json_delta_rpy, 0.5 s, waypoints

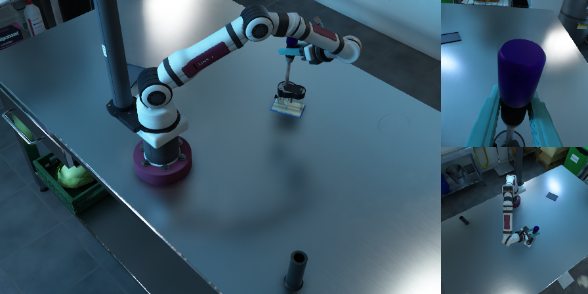R 454 -63 219, 8 87 -48, 100 -9 -1, 29. Camera -563 -808 1102, 48 49 -73, 72 -70 1

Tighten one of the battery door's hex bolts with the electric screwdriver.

{"arm": {"position": {"x": -0.1, "y": 0.1, "z": -5.0}, "rotation": {"roll": -0.4, "pitch": -0.3, "yaw": 0.1}, "grip": 0.00}}
